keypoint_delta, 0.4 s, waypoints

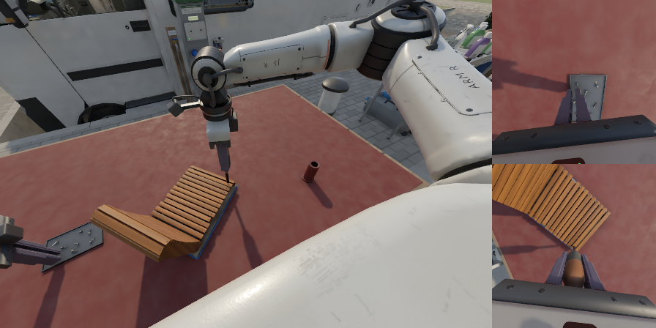R -65 380 329, 0 100 0, -13 0 99, 34. L -532 512 96, 4 100 3, -65 0 76, 8. Base. Head -25 50. Camera 546, 0 77 64, 100 0 0

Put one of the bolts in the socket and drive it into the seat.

R502503498495500534504500467 L500500500497500503503500496 B500500500
